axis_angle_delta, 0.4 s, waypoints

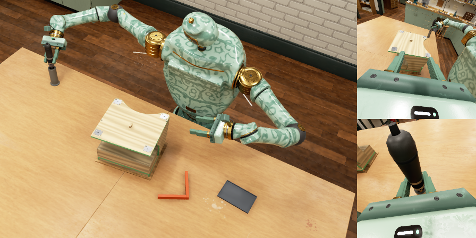R 376 -695 156, 83 30 -47, 34 -94 1, 31. L 508 151 316, 9 -96 -28, -100 -9 1, 60. Camera 1436 442 1442, -61 -24 -75, -45 89 8

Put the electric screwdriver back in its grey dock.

right position: 0.3 0.0 -0.4; rotation: 0.72 -0.31 -0.62 0.4; gripper: 2.2
left position: 0.0 0.0 0.0
